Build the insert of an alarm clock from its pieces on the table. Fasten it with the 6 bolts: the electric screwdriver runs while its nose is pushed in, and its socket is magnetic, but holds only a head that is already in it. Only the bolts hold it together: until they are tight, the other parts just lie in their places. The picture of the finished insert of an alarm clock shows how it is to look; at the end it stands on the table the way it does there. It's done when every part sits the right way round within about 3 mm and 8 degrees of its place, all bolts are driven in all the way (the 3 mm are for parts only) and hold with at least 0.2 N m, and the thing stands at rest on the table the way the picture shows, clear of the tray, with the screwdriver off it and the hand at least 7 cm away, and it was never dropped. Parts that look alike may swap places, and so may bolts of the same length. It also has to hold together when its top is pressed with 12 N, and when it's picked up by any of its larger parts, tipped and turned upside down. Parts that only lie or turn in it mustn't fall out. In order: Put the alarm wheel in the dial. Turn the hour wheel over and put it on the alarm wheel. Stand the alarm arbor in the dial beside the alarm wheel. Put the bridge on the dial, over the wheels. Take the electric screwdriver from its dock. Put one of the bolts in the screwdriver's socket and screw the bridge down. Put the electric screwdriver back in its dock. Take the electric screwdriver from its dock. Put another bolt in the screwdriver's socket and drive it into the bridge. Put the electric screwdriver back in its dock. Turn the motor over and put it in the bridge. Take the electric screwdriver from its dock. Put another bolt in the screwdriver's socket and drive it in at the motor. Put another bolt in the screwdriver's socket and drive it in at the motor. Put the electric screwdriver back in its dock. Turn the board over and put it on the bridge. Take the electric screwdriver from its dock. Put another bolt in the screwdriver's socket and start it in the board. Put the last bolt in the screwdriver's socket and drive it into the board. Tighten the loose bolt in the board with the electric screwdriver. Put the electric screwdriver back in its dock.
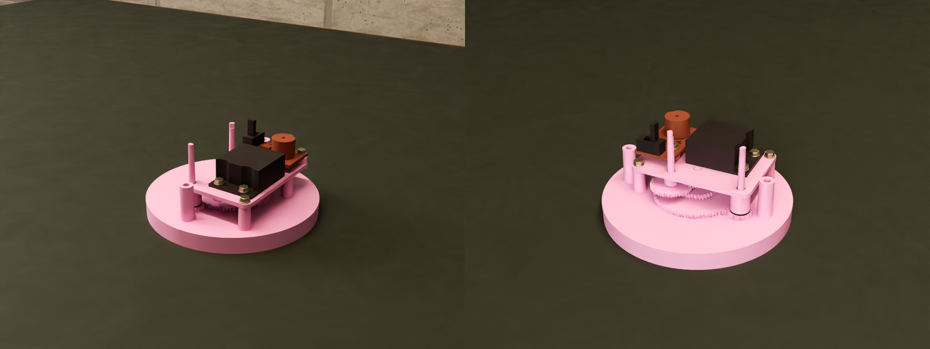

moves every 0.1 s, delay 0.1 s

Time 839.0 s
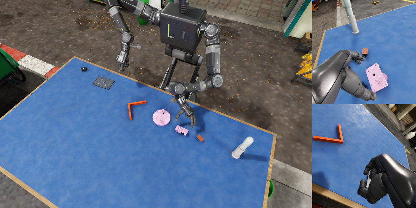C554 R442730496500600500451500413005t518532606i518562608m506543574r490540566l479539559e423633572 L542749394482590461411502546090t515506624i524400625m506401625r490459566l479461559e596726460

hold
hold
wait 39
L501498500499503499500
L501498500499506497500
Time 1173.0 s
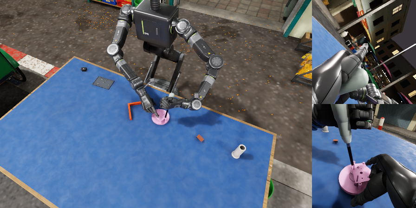C554 R498753421551585488513479403070t515490623i515604624m506544574r490540566l479539559e426705514 L505708419424475560560508580000t563404579i523451561m505453558r488453561l470449576e593699473

Lt495498499i500499498m500499497r500500498l500501499
Lt494497499i500499498l500501499
Lt495498499i500499498m500499497r500500498l500501499
Lt496499499i500499498l500501499
Li500499498m500499497r500500498l500501499
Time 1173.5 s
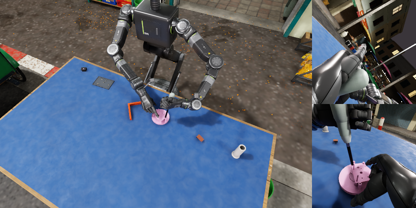C554 R498753421551585488513479403070t515490623i515604624m506544574r490540566l479539559e426705514 L505708419424475560560508580000t557401578i523452560m505454557r488453559l470450575e593699473

Lt498499500i500499498
Li501499498m500499497r499500498l500501499
Li501499498
Li500499498m500499497r500499498l500501499
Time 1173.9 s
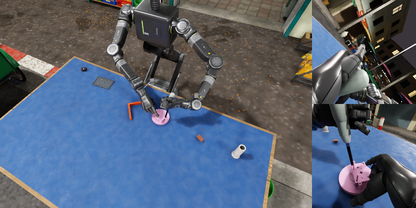C554 R498753421551585488513479403070t515490623i515604624m506544574r490540566l479539559e426705514 L505708419424475560560508580000t554400578i523453558m505455555r488454558l471451574e593699473

Li500499498r500499498l500501499
Li500499498l500501499
Li500499498r500499498l500501499
Li500499498l500501499
Lr500499498l500501499
Ll500501499
Lr500499498l500501499
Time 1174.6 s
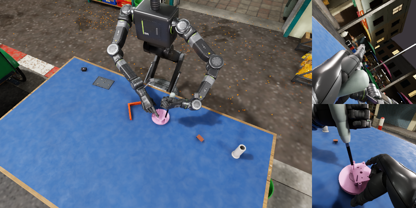C554 R498753421551585488513479403070t515490623i515604624m506544574r490540566l479539559e426705514 L505708419424475560560508580000t554400578i523454556m505455554r488455556l471454571e593699473

Lr500499498
Ll500501499
Lr500499498
Ll500501499
Lr500499498l501500499
Ll501500499
Ll500500499
Lr500499498l500501499
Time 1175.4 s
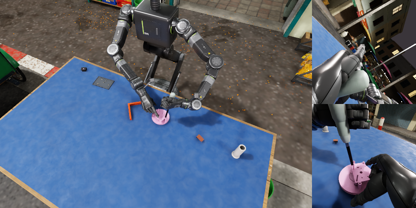C554 R498753421551585488513479403070t515490623i515604624m506544574r490540566l479539559e426705514 L505708419424475560560508580000t554400578i523454556m505455554r488456555l472455570e593699473

hold
Ll500500499
Lr499499498l500500499
hold
Ll500500499
Lr500499498
Ll500500499
Lr500499498l500500499
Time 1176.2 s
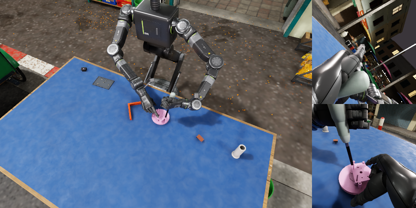C554 R498753421551585488513479403070t515490623i515604624m506544574r490540566l479539559e426705514 L505708419424475560560508580000t554400578i523454556m505455553r487456553l471455567e593699473

Lr500499498
Ll500500499
Lr500499498l500500499
Lr500499498
Ll500500499
Lr500499498l500500499
hold
Lr500499498l500500499
Lr500499498l500500499
hold
Lr500499498l500500499
Ll500500499
hold
Lr500499498l500500499
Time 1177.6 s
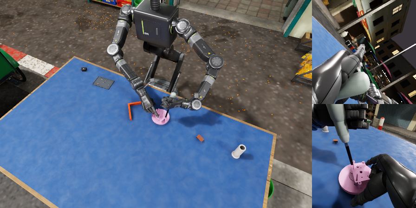C554 R498753421551585488513479403070t515490623i515604624m506544574r490540566l479539559e426705514 L505708419424475560560508580000t554400578i523454556m505455553r488457549l471455563e593699473

hold
Ll500500499
Lr499499498l500500499
hold
Ll500500499
Lr500499498
Ll500500499
hold
Lr500499498l500500499
hold
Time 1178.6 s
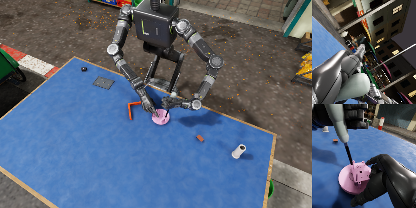C554 R498753421551585488513479403070t515490623i515604624m506544574r490540566l479539559e426705514 L505708419424475560560508580000t554400578i523454556m505455553r488458547l471455561e593699473

Ll500500499
hold
Ll500500499
hold
Ll500500499
hold
hold
Ll500500499
hold
hold
Ll500500499
hold
hold
Ll500500499
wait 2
Ll500500499
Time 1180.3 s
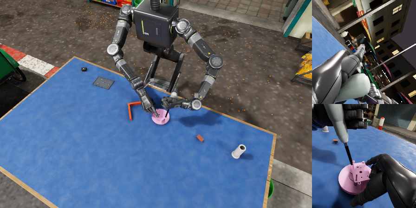C554 R498753421551585488513479403070t515490623i515604624m506544574r490540566l479539559e426705514 L505708419424475560560508580000t554400578i523454556m505455553r488458547l470455555e593699473

hold
hold
Ll499500499
hold
hold
Ll500500499
hold
hold
Ll500500499
hold
hold
Ll500500499
hold
hold
Ll500500499
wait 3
Ll500500499
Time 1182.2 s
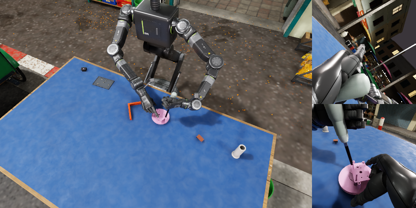C554 R498753421551585488513479403070t515490623i515604624m506544574r490540566l479539559e426705514 L505708419424475560560508580000t554400578i523454556m505455553r488458547l470456551e593699473

hold
hold
hold
Ll500500499
hold
hold
hold
hold
Ll500500499
hold
hold
hold
hold
Ll500500499
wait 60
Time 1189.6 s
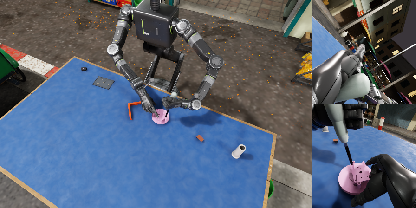C554 R498753421551585488513479403070t515490623i515604624m506544574r490540566l479539559e426705514 L505708419424475560560508580000t554400578i523454556m505455553r488458547l471456549e593699473

L499498500
L498498499
L497498498
L497499498
L498499498
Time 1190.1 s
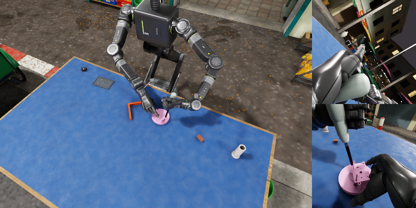C554 R498753421551585488513479403070t515490623i515604624m506544574r490540566l479539559e426705514 L505708418424475560560508580000t554400578i523454556m505455553r488458546l471456549e592700472

L498498499
L498498499
L498498498
L498498497
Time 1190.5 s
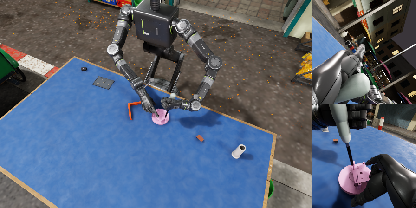C554 R498753421551585488513479403070t515490623i515604624m506544574r490540566l479539559e426705514 L504708417424475560560508580000t554400578i523454556m505455553r488458546l471456549e590700471

L497498498
L497499498l500500499
L497499498
L497498498
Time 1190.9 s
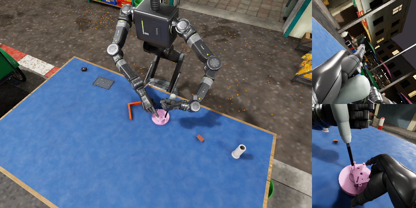C554 R498753421551585488513479403070t515490623i515604624m506544574r490540566l479539559e426705514 L503708415424475560560508580000t554400578i523454556m505455553r488458546l471457549e589701470

L497497498
L497497498
L498498498l500500499
L497499498
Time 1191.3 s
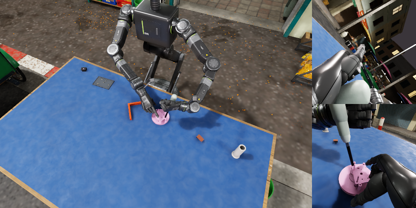C554 R498753421551585488513479403070t515490623i515604624m506544574r490540566l479539559e426705514 L502707414424475560560508580000t554400578i523454556m505455553r488458546l471457549e587701469

L497499499
hold
hold
Ll500499499
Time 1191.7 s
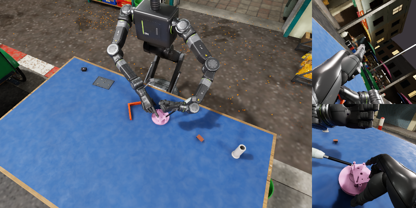C554 R498753421551585488513479403070t515490623i515604624m506544574r490540566l479539559e426705514 L501708413424475560560508580000t554400578i523454556m505455553r488458546l471457548e586701469

hold
hold
hold
hold
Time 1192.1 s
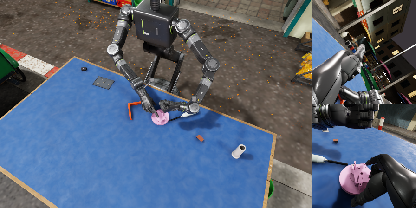C554 R498753421551585488513479403070t515490623i515604624m506544574r490540566l479539559e426705514 L501708413424475560560508580000t554400578i523454556m505455553r488458546l471457547e586701469

hold
hold
hold
hold
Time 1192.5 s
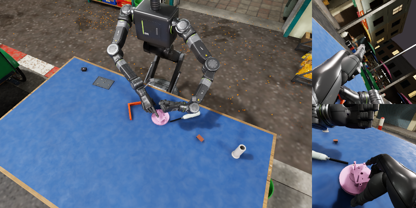C554 R498753421551585488513479403070t515490623i515604624m506544574r490540566l479539559e426705514 L501708413424475560560508580000t554400578i523454556m505455553r488458546l471457547e586701469

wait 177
R500498502
R499492502
R497484503
R496475505501501502500
R496471509502503504500
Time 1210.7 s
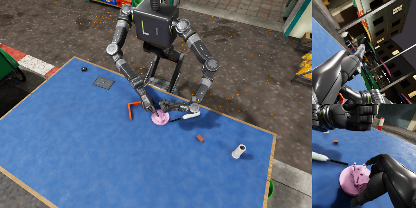C554 R498749421551585488513479403070t515490623i515604624m506544574r490540566l479539559e423703514 L501708413424475560560508580000t554400578i523454556m505455553r488458546l471457547e586701469

R496472513503505509500
R494476516505508513500e494474494
R494478517506509516500
R494479517507509516500
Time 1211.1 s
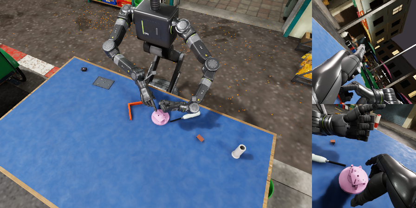C554 R495739426537592489506486401070t515490623i515604624m506544574r490540566l479539559e420693512 L501707413424475560560508580000t554400578i523454556m505455553r488458546l471457547e586701469

R494479517507510516500
R494479516507510516500
R494480515506509516500
R495482514506507514500
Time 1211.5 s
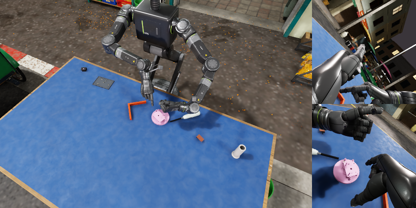C554 R492731432514599495494495400070t515490623i515604624m506544574r490540566l479539559e423682509 L501708413424475560560508580000t554400578i523454556m505455553r488458546l471457547e586701469

R496487511505506511500
R498491508503504507500
R499495505502502504500 L499498501
hold
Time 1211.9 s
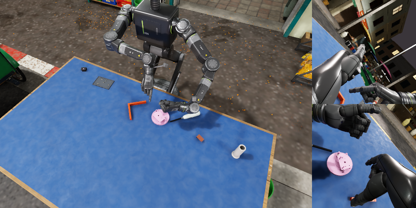C554 R490726436501600500487500401070t515490623i515604624m506544574r490540566l479539559e427677507 L501708413424475560560508580000t554400578i523454556m505455553r488458546l471457547e586701469

R500498502
hold
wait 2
R499499501m500500501
Ri502500500m500501514r500500503l500500502
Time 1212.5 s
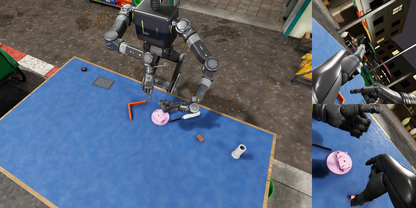C554 R490726437500600500486500401069t515490623i515604624m506544575r490540566l479539559e427677507 L501707413424475560560508580000t554400578i523454556m505455553r488458546l471457547e586701469

Rt500499500i504501500m499515536r499500526l501496514
Rt500498500i505502500m498546547r498526551l498512540
Rm499558535r498563549l493545546
Ri502500500m499546514r498565527l492567526
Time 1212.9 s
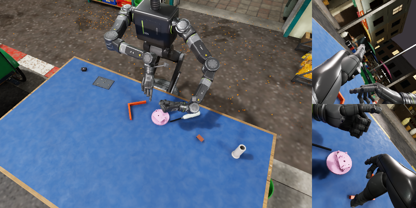C554 R490726437500600500486500401091t515488623i520606624m504583624r488564617l477550600e427677507 L501707413424475560560508580000t554400578i523454556m505455553r488458546l471457547e586701469

Rm500522501r500535506l492552503
Rm500508499r500514498l499526493
Rm500503500r500506499
Rl501503498
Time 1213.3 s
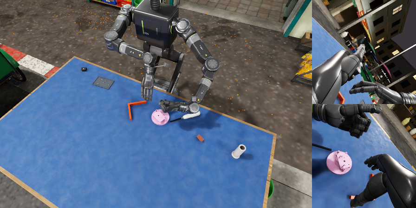C554 R490726437500600500486500401096t515488623i521605624m504606625r488605622l472603603e427677507 L501707413424475560560508580000t554400578i523454556m505455553r488458546l471457547e586701469

hold
hold
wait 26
B500503500
B500507500
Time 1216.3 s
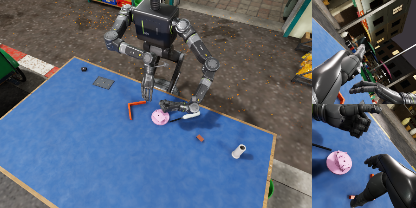C554 R490726437500600500486500401096t515488623i521605624m504606625r488607622l472601604e428677507 L501707413424475560560508580000t554400578i523454556m505455553r488458546l471457547e586701469

B499511500
B499515500
B499520500
B499524500
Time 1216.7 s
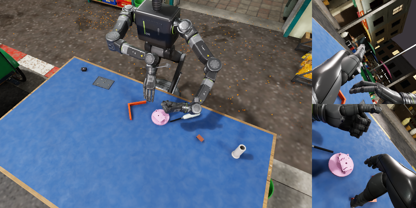C554 R496726434500600500486500401096t515488623i521605624m504606625r488607622l472601604e434677504 L507707410424475560560508580000t554400578i523454556m505455553r488458546l471457547e592701466

B499529500
B498532500
B498536500
B498539500
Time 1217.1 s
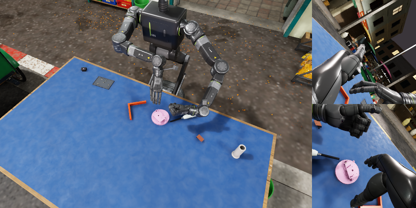C554 R507726429500600501486501401096t515488623i521605624m504606625r488607622l472601604e446677499 L518708405424475560560508580000t554400578i523454556m505455553r488458546l471457547e605701460

B498543500
B498546500
B498549499
B497551499
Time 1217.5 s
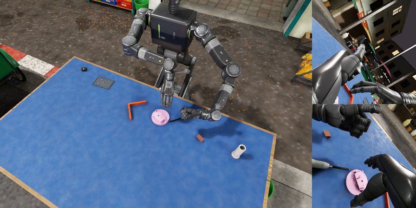C554 R525726420500600500486500401096t515488623i521605624m504606625r488607622l472601604e465677490 L536707397424475560560508580000t554400578i523454556m505455553r488458546l471457547e623701451

B497553500
B498555500
B498558500
B497559500
